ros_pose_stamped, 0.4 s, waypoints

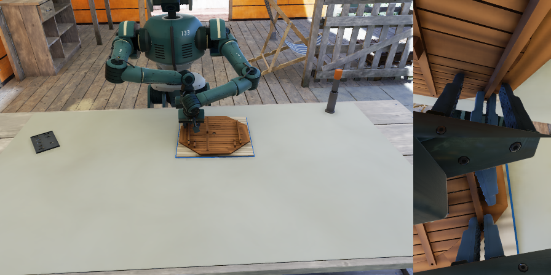R 320 59 31, 14 0 -99, 0 -100 0, 7. L 358 72 31, -55 -2 -83, 0 -100 3, 49. Base. Camera 1610 95 793, -83 3 -55, 5 100 -1
right_pose: {position: {x: 0.3202, y: 0.0591, z: 0.0310}, orientation: {x: -0.997, y: 0.001, z: -0.071, w: 0.001}}
right_gripper: {position: 0.0071}
left_pose: {position: {x: 0.3582, y: 0.0717, z: 0.0307}, orientation: {x: 0.958, y: -0.005, z: -0.287, w: 0.014}}
left_gripper: {position: 0.0493}
base: {forward: 0.0000, left: 0.0000, turn_left: 0.000}

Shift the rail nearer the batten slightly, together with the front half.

right_pose: {position: {x: 0.3212, y: 0.0604, z: 0.0309}, orientation: {x: -0.998, y: 0.001, z: -0.070, w: 0.001}}
right_gripper: {position: 0.0000}
left_pose: {position: {x: 0.3562, y: 0.0829, z: 0.0114}, orientation: {x: 0.958, y: -0.003, z: -0.285, w: 0.008}}
left_gripper: {position: 0.0413}
